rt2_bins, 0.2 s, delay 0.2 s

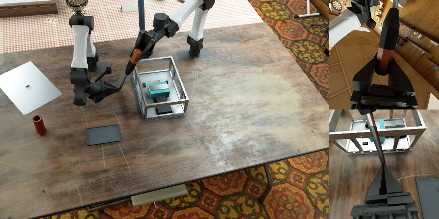R 343 -213 873, 4 79 -61, 99 4 13, 2. L 321 -128 1044, 66 -75 8, 75 64 -18, 34. Camera 1401 -410 2071, -58 25 -78, 29 95 9

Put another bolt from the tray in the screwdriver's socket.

0 128 128 128 128 128 128 198 128 128 128 128 128 128 174
